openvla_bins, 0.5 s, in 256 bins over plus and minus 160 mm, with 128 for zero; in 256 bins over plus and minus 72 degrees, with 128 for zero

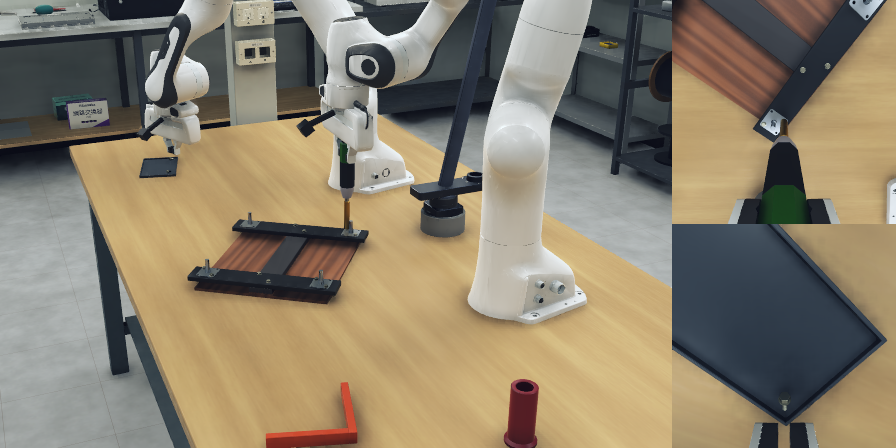R -455 -209 2462, 1 92 39, -75 -25 61, 7. L 22 -148 1862, -1 92 39, -38 -36 85, 30. Camera 789, -1 -92 -39

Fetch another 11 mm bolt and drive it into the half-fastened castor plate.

128 128 128 128 128 128 28 128 129 128 128 128 128 1
